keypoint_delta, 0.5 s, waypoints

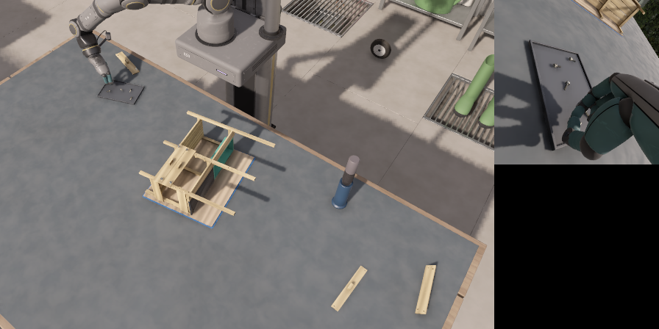R -501 1125 1201, 8 100 3, 44 -1 -90, 0, tips 15 34 90, 16 45 91, 6 37 55. Base. Camera 1138, 1 81 59, 100 -1 0

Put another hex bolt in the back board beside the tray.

R477489590513500491490500487t500503498i500497498m500500500 B500500500
